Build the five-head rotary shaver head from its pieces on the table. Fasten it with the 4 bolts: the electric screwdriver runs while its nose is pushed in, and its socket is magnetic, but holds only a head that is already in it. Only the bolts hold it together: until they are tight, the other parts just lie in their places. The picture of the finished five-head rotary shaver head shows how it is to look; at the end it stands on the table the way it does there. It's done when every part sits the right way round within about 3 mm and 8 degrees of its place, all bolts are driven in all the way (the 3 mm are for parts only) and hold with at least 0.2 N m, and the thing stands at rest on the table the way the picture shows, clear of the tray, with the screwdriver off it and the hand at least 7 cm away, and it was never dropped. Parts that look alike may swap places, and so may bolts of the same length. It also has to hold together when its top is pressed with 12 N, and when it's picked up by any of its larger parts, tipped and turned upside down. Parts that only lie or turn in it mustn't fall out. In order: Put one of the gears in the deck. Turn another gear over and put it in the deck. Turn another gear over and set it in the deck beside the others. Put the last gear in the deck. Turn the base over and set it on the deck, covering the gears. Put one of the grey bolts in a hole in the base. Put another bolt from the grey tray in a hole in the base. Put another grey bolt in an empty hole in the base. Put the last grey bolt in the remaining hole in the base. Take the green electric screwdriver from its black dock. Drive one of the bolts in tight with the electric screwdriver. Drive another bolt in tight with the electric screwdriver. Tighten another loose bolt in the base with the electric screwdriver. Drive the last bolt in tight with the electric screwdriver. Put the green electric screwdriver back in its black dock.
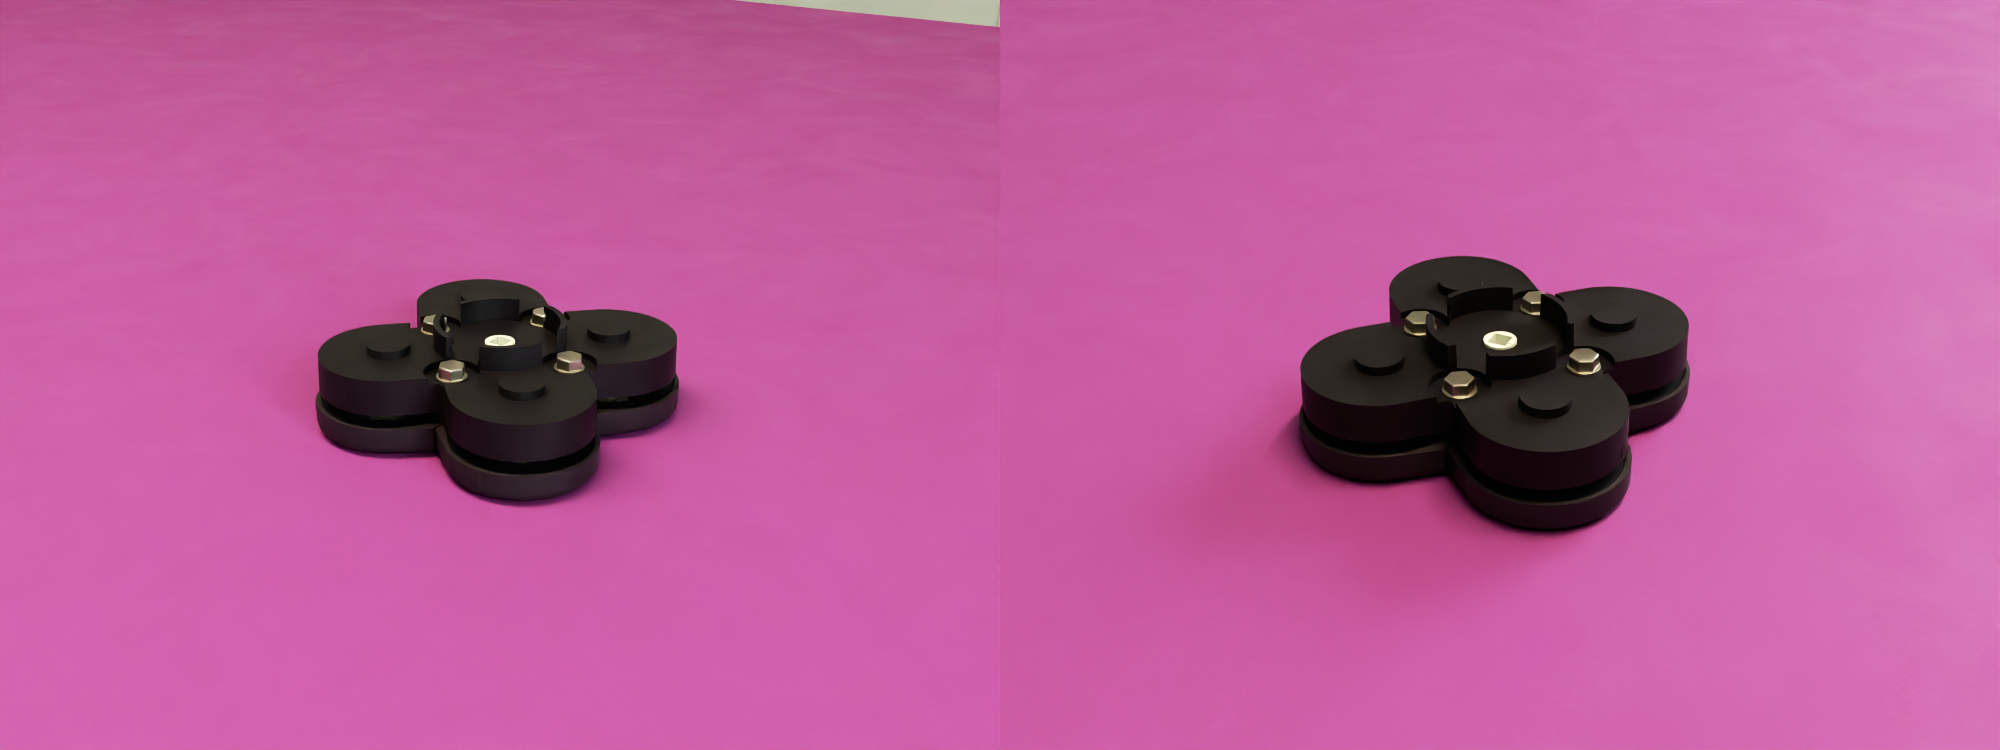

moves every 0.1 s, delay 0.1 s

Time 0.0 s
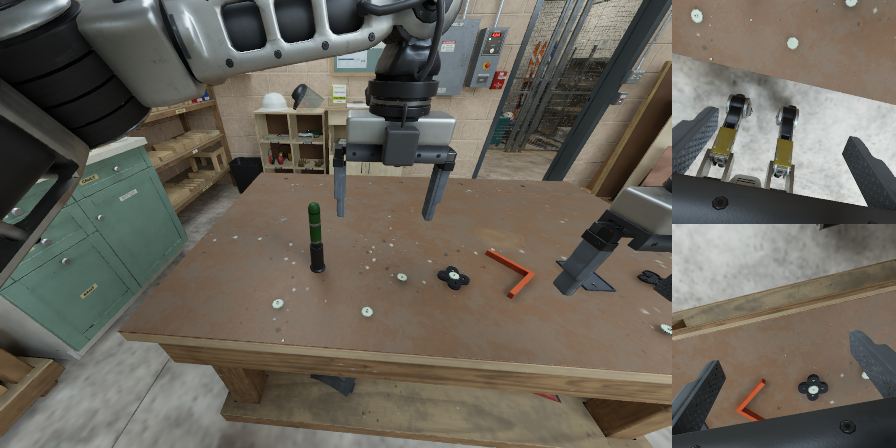C535 R583559293500600500400500507110e619502230 L514545315500600500600500493110e445503298

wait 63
R501500499 L501500500 B500500496
R503500497500501500500 L504500499500501500500 B500500488
R506500493500502500500 L508500498500502500500 B500500480
R509500490500503500500 L511500498500503500500 B500500472
R509500489500504500500 L512500498500504500500 B500500465
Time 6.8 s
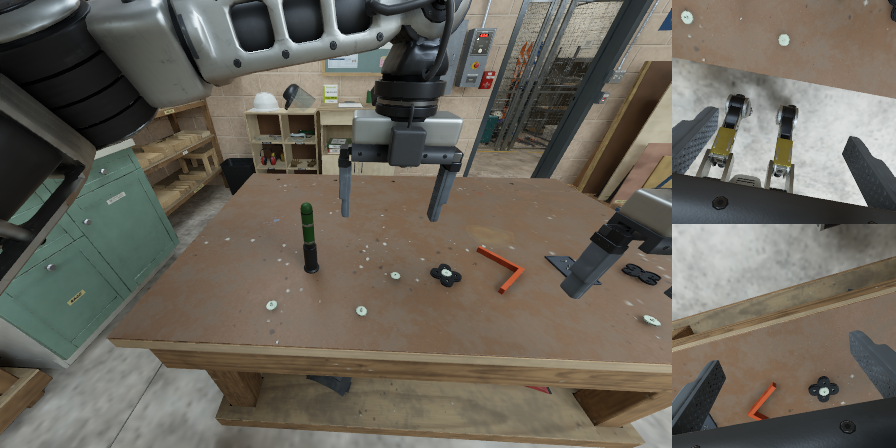C535 R586559290500600500400500510110e621506228 L517545315500600500600500491110e448503298

R509500489500504500500 L512500497500504500500 B500500458
R509500489500503500500 L512500497500503500500 B500500451
R508500489500503500500 L512500497500503500500 B500500445
R507500490500503500500 L511500497500503500500 B500500439
R507500490499503499500 L509500497500503500500 B500500433
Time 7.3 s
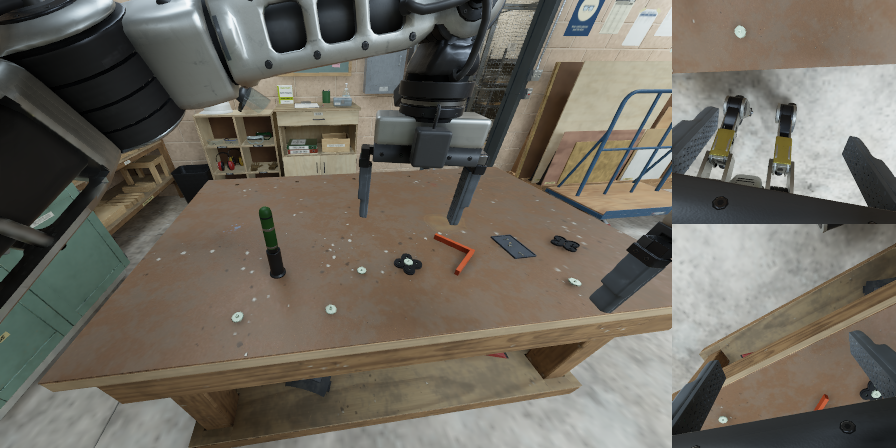C535 R590559285499600501401499516110e625516222 L523545313500600500599500484110e454503298

R507500490499503499500 L509500497501503500500 B500500429
R506500492e506527500 L509500497501503500500 B500500425
R505501493500502500500 L507500498 B500500421
R504501494 L506500498500502500500 B500500418
R503500494500502500500 L505500498 B500500417
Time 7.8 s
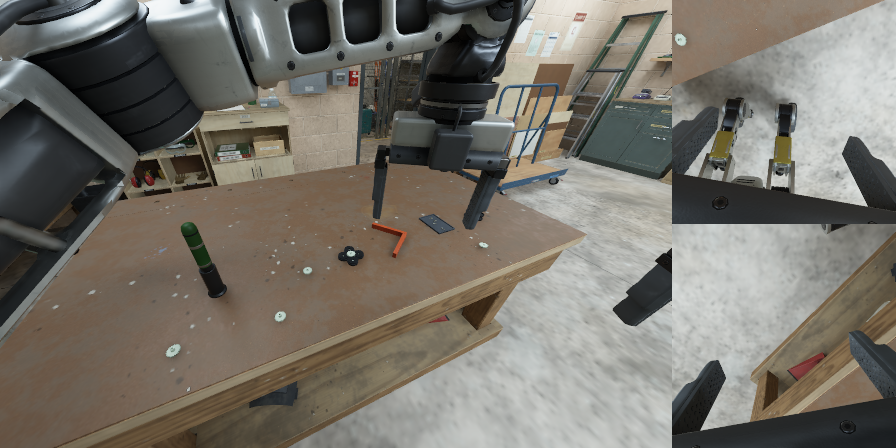C535 R593560281500600500402500520110e627530222 L527545312499600500598501480110e458504297

R503500495 L504500498 B500500416
R502500497 B500500415
L502500500500501500500 B500500415
B500500416
L499500500 B500500418
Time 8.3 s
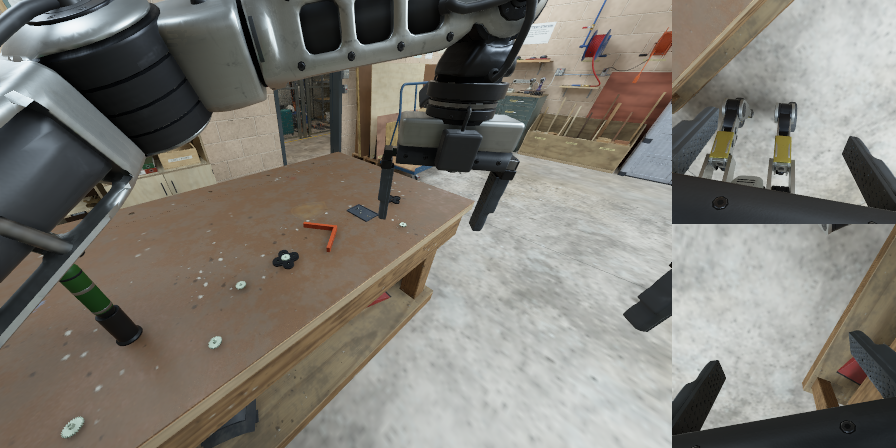C535 R594559280500600500402500521110e628536224 L529545311499600500598501478110e460504296

R499500501 L497500500500499499500 B500500420
R498500503e500488499 L496500501 B500500424
R497500504500499500500e499486500 L496500501500499500500 B500500428
R496500506500498500500e499485501 L495500502500498500500e496500500 B500500432
R496501506499498500500 L494501502500498500500 B500500437
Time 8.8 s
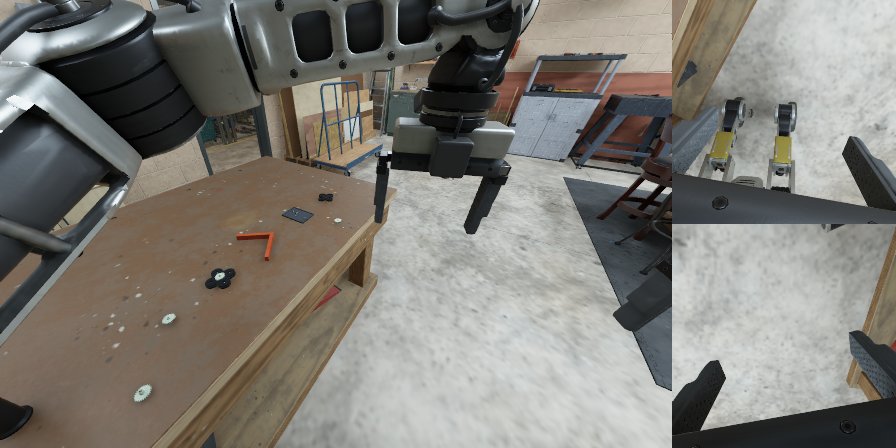C535 R593561281500600500402500520110e628532223 L527547312500600500598500480110e457504297

R494499508499497500500 L492499503500498500500 B500500443
R493497509501497500500 L491498503500497500500 B500500450
R493500509501497500500e496476502 L490500502500497500500 B500500456
R493500510500497500500 L490501503500497500500 B500500463
R492499510500497500500 L489500503500497500500 B500500471
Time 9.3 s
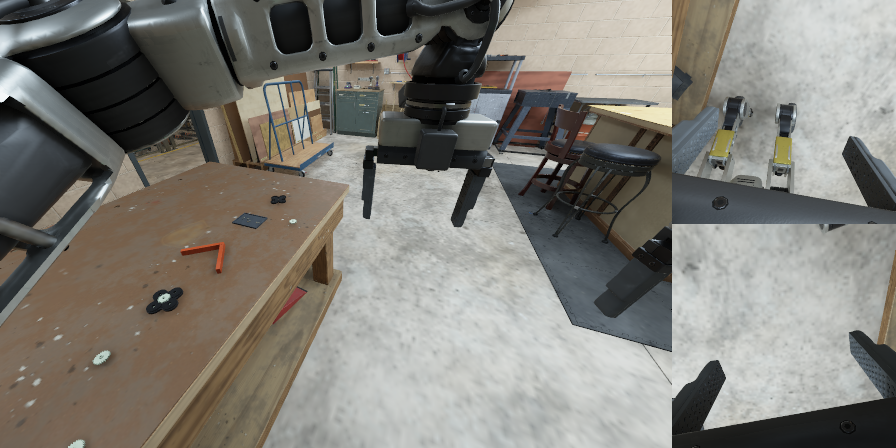C535 R590560286500600500401500515110e626519225 L522546313500600500599500485110e453504298

R491500511500497500500e491474506 L488500503500497500500 B500500479
R491500511500497500500 L488500503500497500500 B500500486
R491500511500496500500 L488500503500496500500
R491500511500496500500e492480509 L488499502500496500500
R493500509 L490500502
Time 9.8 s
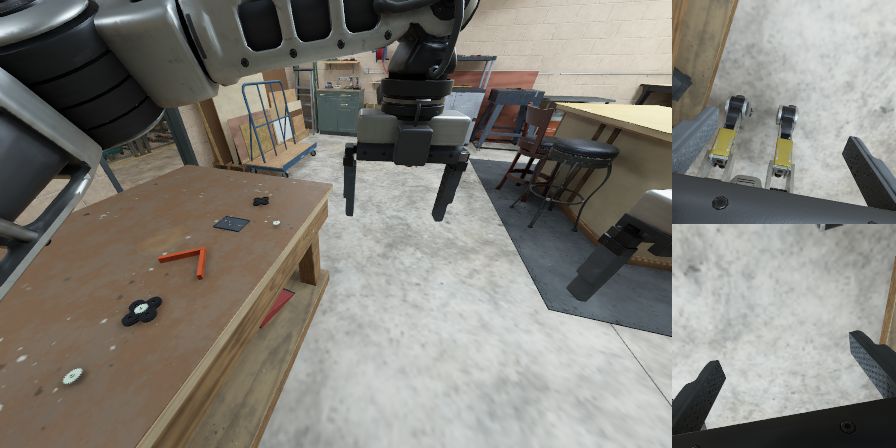C535 R585559291500600500400500508110e621506229 L516545315500600500600500492110e447503298

R495499505500499500500 L494500501500499500500
L498501501
hold
hold
Re499497499
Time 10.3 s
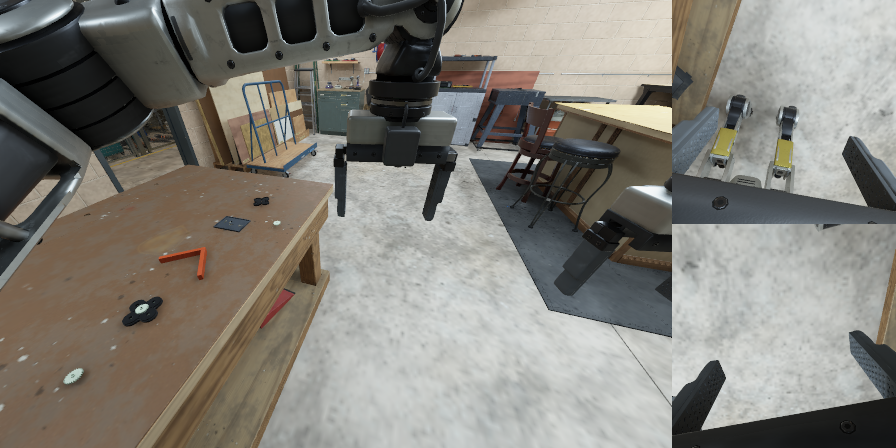C535 R584559293500600500400500507110e620503231 L514545315500600501600500493110e445503298

hold
hold
L500500500
hold
B505500500
B515500500
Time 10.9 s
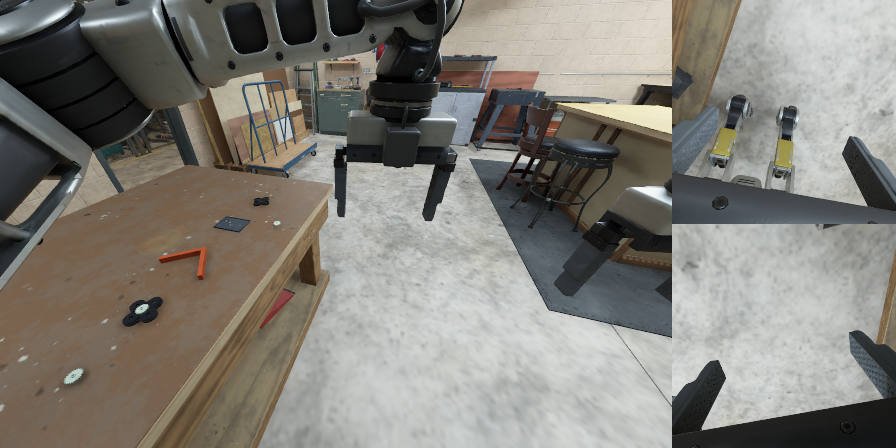C535 R584559293500600500400500507110e620503231 L514545315500600501600500493110e445503299

B527500499
R501501502 B537500499
B546500499
B554500499
L501501501 B560500499
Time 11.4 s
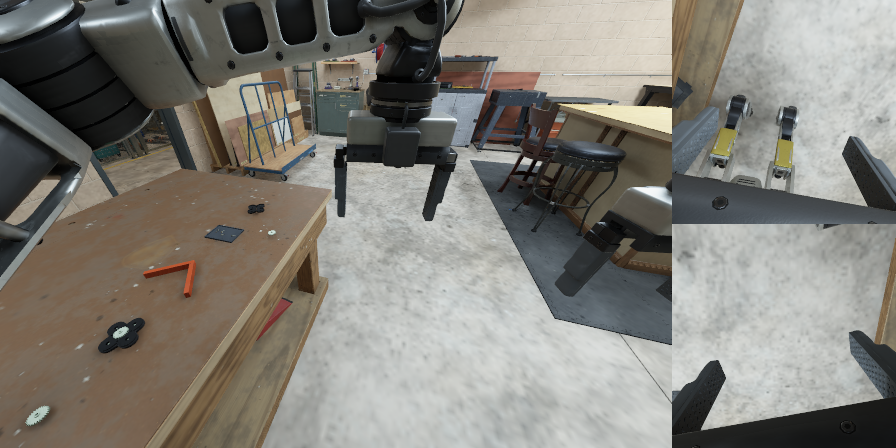C535 R584559293500600500400500507110e620503231 L514545315500600501600500493110e445503299

B565500498
R500500500 B568500498
B569500498
B567500499
B564500499
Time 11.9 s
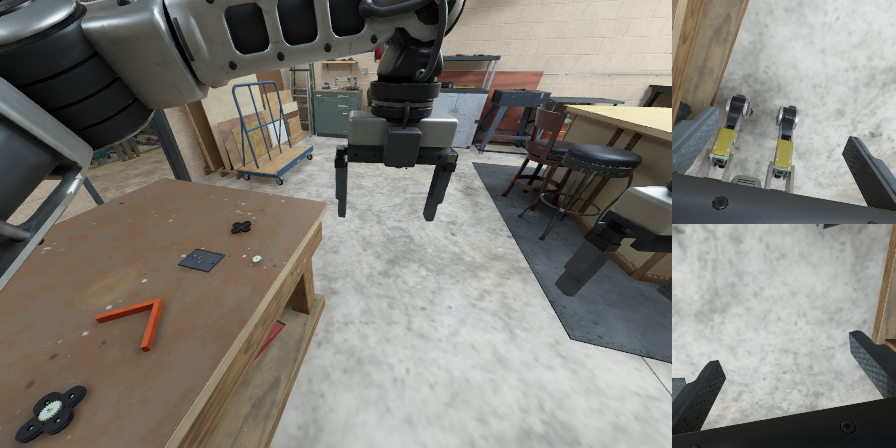C535 R584559293500600500400500507110e620503230 L514545315500600500600500493110e445503298

B560500499
B554500499
B547500499
L500499499 B538500499
B528500499
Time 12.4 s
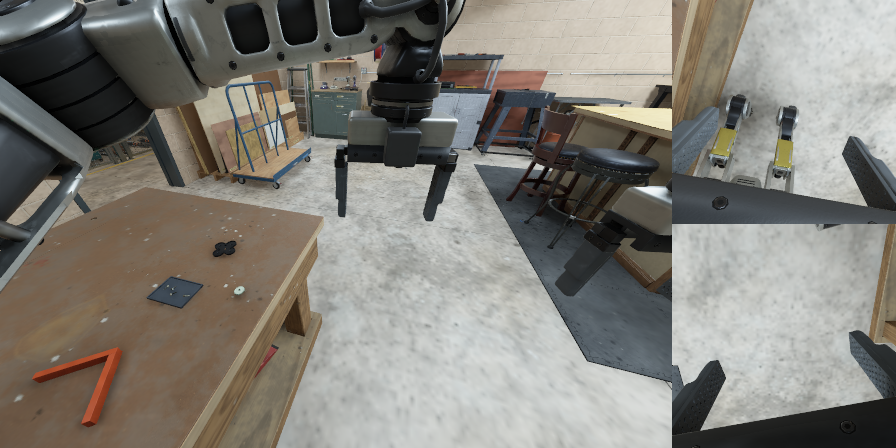C535 R584559292500600499400500507110e620503230 L514545315500600500600500493110e445503298

B517500499
hold
L499499499
hold
R499500501 L499500500
